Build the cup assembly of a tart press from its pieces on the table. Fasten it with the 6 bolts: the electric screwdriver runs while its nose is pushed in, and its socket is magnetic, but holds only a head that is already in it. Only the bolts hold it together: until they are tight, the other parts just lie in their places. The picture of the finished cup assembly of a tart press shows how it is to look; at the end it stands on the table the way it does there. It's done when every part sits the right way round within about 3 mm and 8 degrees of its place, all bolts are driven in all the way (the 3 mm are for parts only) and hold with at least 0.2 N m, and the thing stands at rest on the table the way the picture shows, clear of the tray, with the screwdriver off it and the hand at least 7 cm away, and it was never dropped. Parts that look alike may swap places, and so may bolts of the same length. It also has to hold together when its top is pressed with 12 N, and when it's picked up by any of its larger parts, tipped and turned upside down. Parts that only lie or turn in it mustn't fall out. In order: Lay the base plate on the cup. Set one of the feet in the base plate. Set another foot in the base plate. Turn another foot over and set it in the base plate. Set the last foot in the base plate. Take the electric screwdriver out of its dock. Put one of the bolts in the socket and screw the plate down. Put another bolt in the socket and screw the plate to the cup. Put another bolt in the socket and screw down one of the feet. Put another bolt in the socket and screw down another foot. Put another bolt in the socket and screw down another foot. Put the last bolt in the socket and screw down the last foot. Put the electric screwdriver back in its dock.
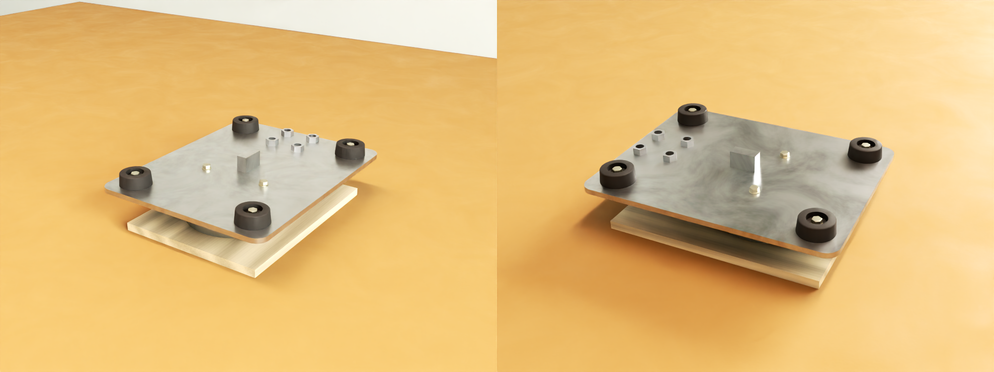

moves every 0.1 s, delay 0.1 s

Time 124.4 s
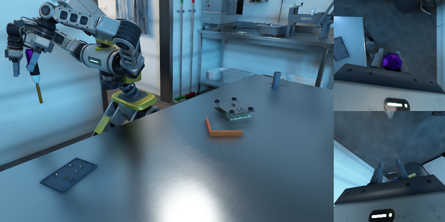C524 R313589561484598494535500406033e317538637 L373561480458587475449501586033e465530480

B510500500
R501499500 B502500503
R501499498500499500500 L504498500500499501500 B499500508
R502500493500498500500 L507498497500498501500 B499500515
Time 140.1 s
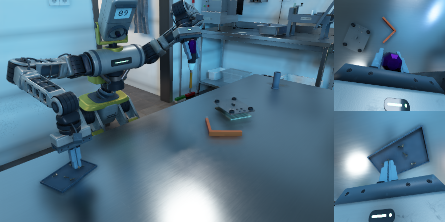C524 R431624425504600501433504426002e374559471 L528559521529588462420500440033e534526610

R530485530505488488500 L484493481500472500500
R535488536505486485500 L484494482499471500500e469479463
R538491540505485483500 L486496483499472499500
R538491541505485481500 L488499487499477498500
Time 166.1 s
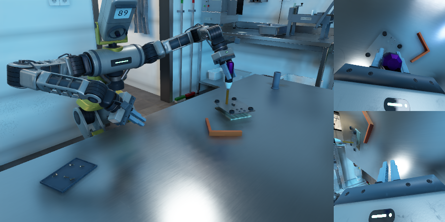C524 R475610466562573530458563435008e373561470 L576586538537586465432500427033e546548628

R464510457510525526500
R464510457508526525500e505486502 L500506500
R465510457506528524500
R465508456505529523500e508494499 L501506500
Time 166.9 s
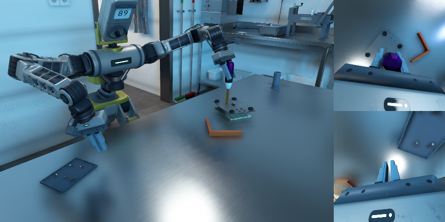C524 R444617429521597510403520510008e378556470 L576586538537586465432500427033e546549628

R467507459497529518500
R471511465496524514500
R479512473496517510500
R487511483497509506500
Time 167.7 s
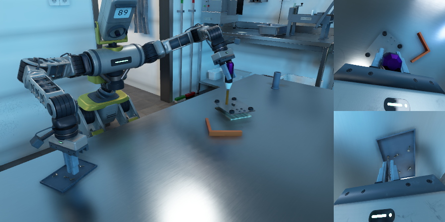C524 R430623412500600501412500548008e386560468 L576586538537586466432500427033e546548628

hold
hold
hold
hold
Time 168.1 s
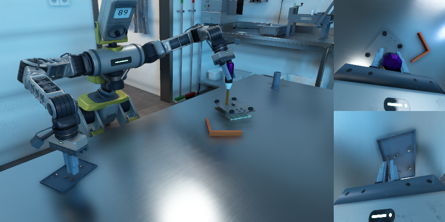C524 R430623412500600500412500547008e386560468 L576587538537586466432500427033e546548628

hold
L500507500
hold
hold
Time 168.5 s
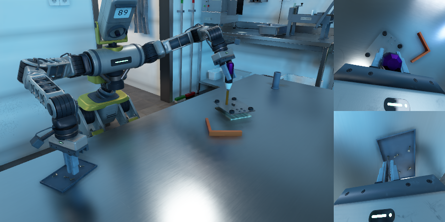C524 R430623412500600500412500547008e386560468 L576587538537586466432500427033e546548628

hold
hold
hold
hold
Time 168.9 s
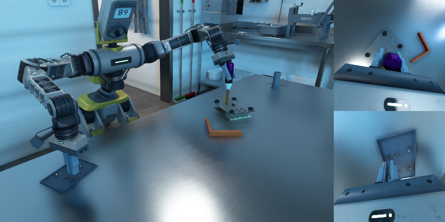C524 R430623412500600500412500547008e386560468 L576587538537586466432500427033e546548628

hold
hold
hold
hold
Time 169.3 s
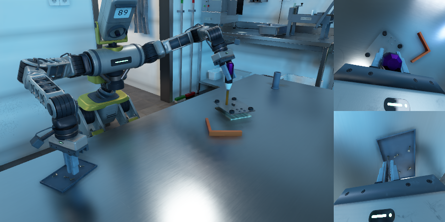C524 R430623412500600500412500547008e386560468 L576587538537586466432500427033e546548628

hold
hold
hold
hold
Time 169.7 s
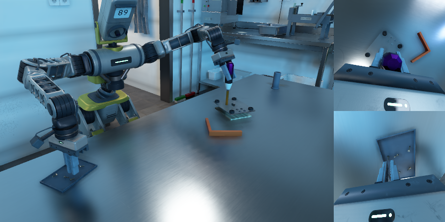C524 R430623412500600500412500547008e386560468 L576587538537586466432500427033e546548628

hold
hold
hold
hold
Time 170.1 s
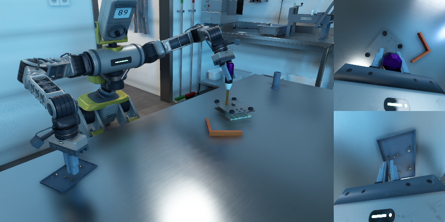C524 R430623412500600500412500547008e386560468 L576587538537586466432500427033e546548628

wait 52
R500503499500498500500 L500504500
R500506499500496500500 L500503500
R500509500500495500500 L500500500
R500510500499495500500 L500498500
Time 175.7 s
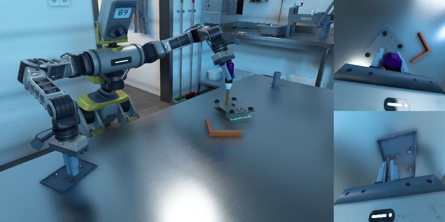C524 R430624412500600500410500544008e386561468 L576587538537586466432500427033e546548628

R500509500 L500498500
R500507500500498500500 L500496500
R500505500 L500492500
R500503500500500500503 L499487501
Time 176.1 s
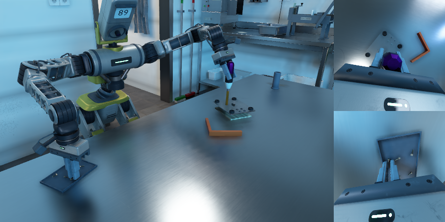C524 R430628412500600500408500540008e385562468 L576586538537587466432500427033e546548628

R500501500500500500503 L499484501
R500501500500500500503 L500485500
R500501500500500500496 L500490499
hold
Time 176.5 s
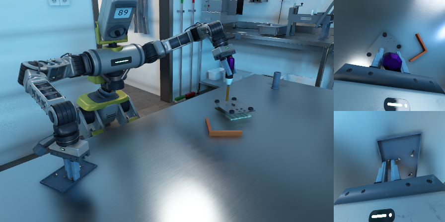C524 R430628412500600500408500540010e385562468 L576580538537586466432500427033e545546627

L500499500
R500501500500500500495
hold
L500498500
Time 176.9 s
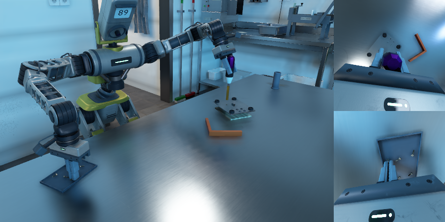C524 R430628412500600500408500540002e386562468 L576580538537586466432500427033e545546627

hold
hold
hold
hold
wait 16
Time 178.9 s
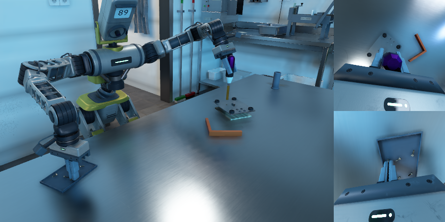C524 R430628412500600500408500540002e385562468 L576579538537586466432500427033e545546627

L499499500
R500497501 L496496498
R501493502500499500500 L492491496500499500500
R506488507501496497500 L483486492500497500500
R512485514502491495500 L475483488500495500500
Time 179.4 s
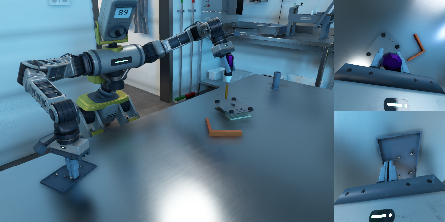C524 R431626414501600500407501538002e384561468 L573576537537586466433500425033e545544625

R521484524502485491500 L466481483501493500500
R529485533503478488500 L459480480500491500500e489476473
R533488539503473485500 L455481478500491500500
R536489542503471482500 L454482478500491500500
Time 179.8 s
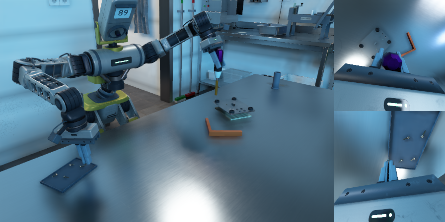C524 R442620427516598506402515509002e378560469 L556569528541587472443500418033e541535615

R537490544501470480500 L454483478500491500500
R537491545499470479500 L454483479500491500500e477476466
R536491544497471479500 L455483479500490500500
R536491544496471478500e494505501 L456482479500490500500
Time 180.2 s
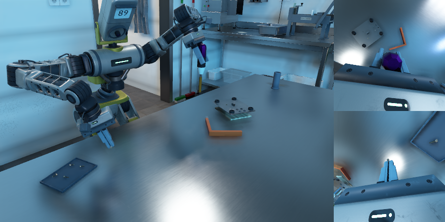C524 R458615445539590517416543468002e373563470 L537562519545587478455501411033e531525600

R537491545495472477500 L459486480499492500500
R537491544493474476500 L464491482499493499500
R537491543491475475500 L474497487500495499500
R537491543489476474500 L483500491500497500500
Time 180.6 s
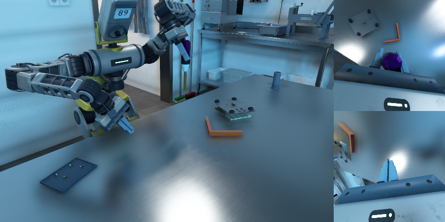C524 R473611464558576528453560435002e372566470 L522558512548586483465501406033e521520588

R538491544488478474500 L491503496500498500500
R537491544487480473500 L497504499500499500500
R537491543486481472500e513513496
R537490544485482472500
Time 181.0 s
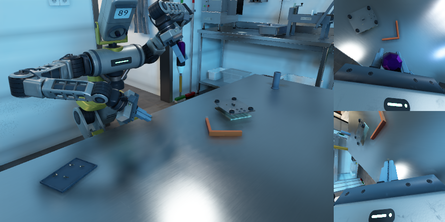C524 R489607483575556536500554416002e376572469 L520559510548586484467501406033e520520586

R536490544483484472500
R535491544482486471500
R534491541483489472500
R533492537485491474500
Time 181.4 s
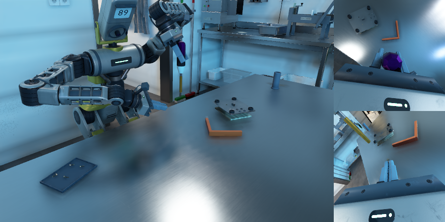C524 R504603501585533542535524410002e386580467 L520559510548586484467501406033e520520586

R530493531487493479500
R525495523490496484500
R517497515494498491500
R511500508498499496500
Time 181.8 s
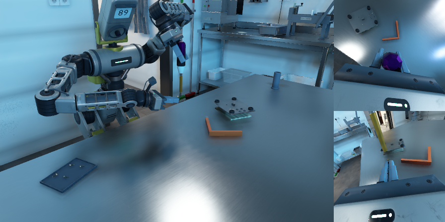C524 R514601511588519544545501411002e396588468 L520559511548586484467501406033e520520586

hold
R501501501
hold
hold
R500500500
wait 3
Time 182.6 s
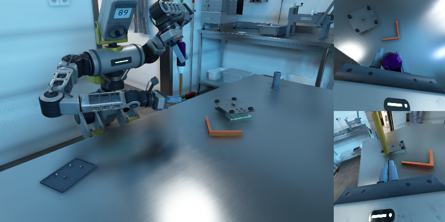C524 R516601512588518545545500411002e398589468 L520559510548586484467501406033e520520586

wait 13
L499501500
L499503500
L498505501
L498506501
L499506500
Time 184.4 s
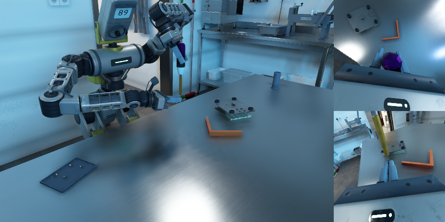C524 R516601512588518545545500411002e398589468 L519561511548586483467500406033e521520586

R500499500 L500505500
L500503500500501500500
L499502500500502500500
L499502500500505500500
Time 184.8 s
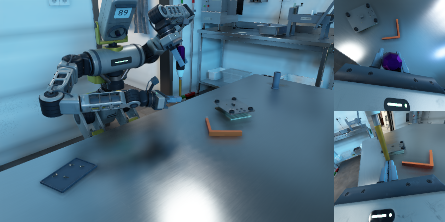C524 R516601512588518545545500411002e398588468 L519563511548586483466501406033e522521586

L499501499500509500500
L499501499500510500500
L499500499500510500500e504501508
L499500499500510500500
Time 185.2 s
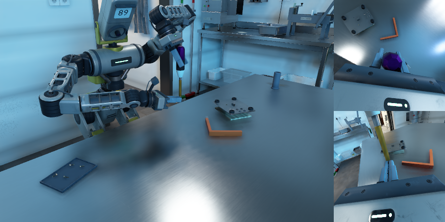C524 R516601512588519545545501411002e398588468 L519564510546586477455501411033e524522588

L499500500500509501500
L499499500500509501500
L499500499500509500500
L499500499500508500500
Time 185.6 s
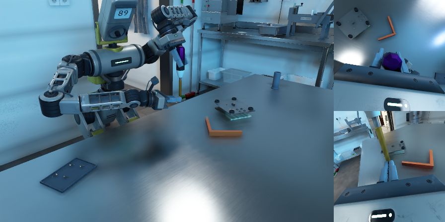C524 R516601512588518545545500411002e398588468 L518564510542586471443500418033e526523591

L499499499500508500500
L499499500500509500500
L499499500500509500500
L500500500500506501500
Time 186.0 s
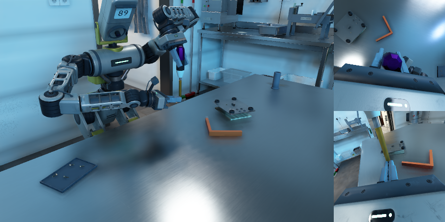C524 R516601512588518545545500411001e398588468 L518564509538586466433500426033e529525593

L499500500500504500500
L499501500
hold
hold
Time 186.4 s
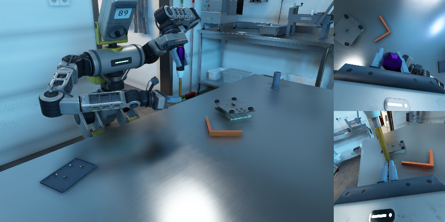C524 R516601512588518545545500411001e398588468 L518564509536586464429500430033e529525594

hold
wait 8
R500500500500500500515
hold
hold
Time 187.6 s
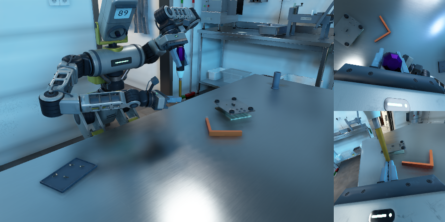C524 R516601512588518545545500411016e398588468 L518564509536586464429500429033e529525594

hold
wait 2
L500497500
L500495501
L503493502
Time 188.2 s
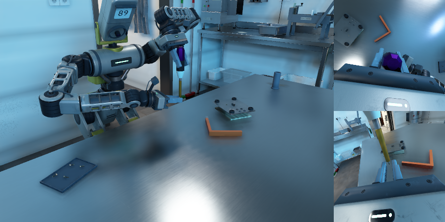C524 R516601512588518545545500411016e398588468 L518564509536586464429500429033e529525594

L507491504
L514490507
L522492511
L532496515e512506521
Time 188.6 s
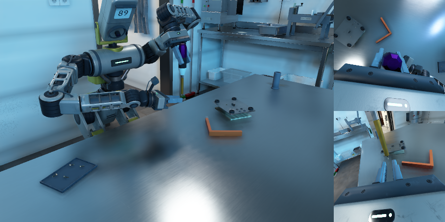C524 R516601512588518545545500411016e398588468 L522561511536586464429500430033e531526598

L539503519
L542507521500499500500
L544510522
L544511521
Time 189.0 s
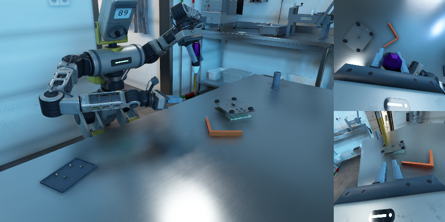C524 R516601512588518545545500411016e398588468 L539563520536586464430500429033e538532609

L544511521500499500500e511515525
L544511521
L545510522500499500500
L546511522
